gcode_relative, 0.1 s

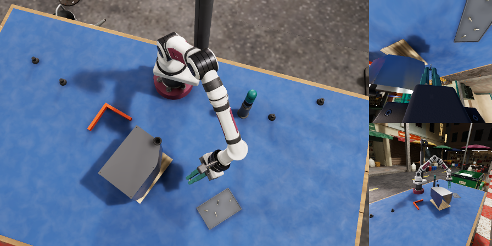R 405 192 150, 41 -48 -78, 76 65 1, 6. Camera 560 228 1307, -29 -10 -95, -29 96 -1

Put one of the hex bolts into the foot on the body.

G91 G1 X-4.6 Y-13.6 Z11.5 A-2.8 B-2.2 C-0.9 S3.6
